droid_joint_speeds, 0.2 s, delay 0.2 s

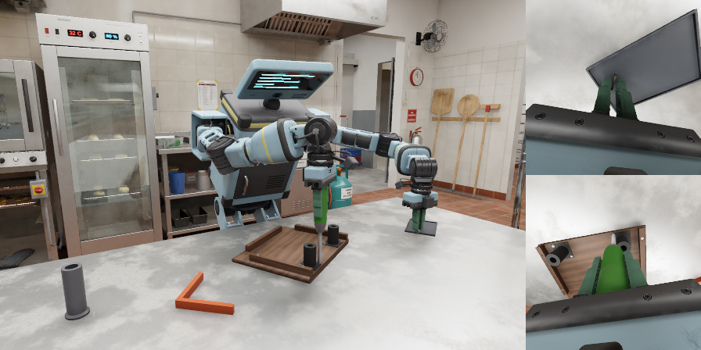R joints 111 14 -61 56 67 -106 3, 658 -150 167, 1 1 -100, 55 -84 0, 33. L joints 106 45 -86 77 82 -83 23, 594 326 22, -1 0 -100, 15 99 0, 10. Torso joints 364. Base. Camera 1323 -665 421, -87 45 -19, 46 89 -1

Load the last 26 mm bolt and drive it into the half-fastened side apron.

[0.00, 0.00, 0.00, 0.00, 0.00, 0.00, 0.00, 0.79, -0.02, -0.01, 0.00, -0.01, -0.01, 0.02, 0.00, 0.91, 0.000, 0.000, 0.000, 0.00]
